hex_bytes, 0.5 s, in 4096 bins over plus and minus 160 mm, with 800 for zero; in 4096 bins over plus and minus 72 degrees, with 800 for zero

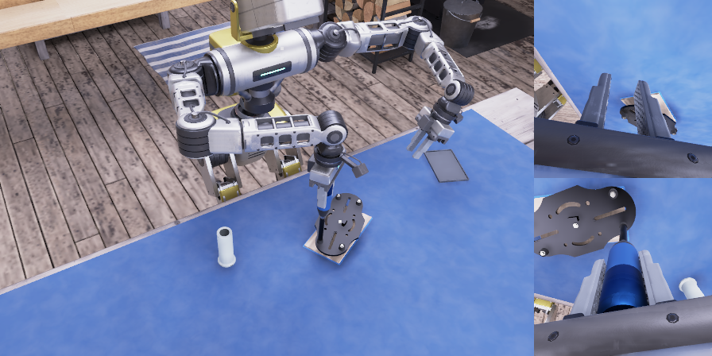R 141 886 896, 1 100 -1, -44 0 -90, 34. L 433 971 1175, -45 89 -13, 28 0 -96, 26. Base. Camera 1854, 0 68 74, 100 0 0

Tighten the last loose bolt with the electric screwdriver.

7F97FB819800800800FF0800800800800800800C29800800800
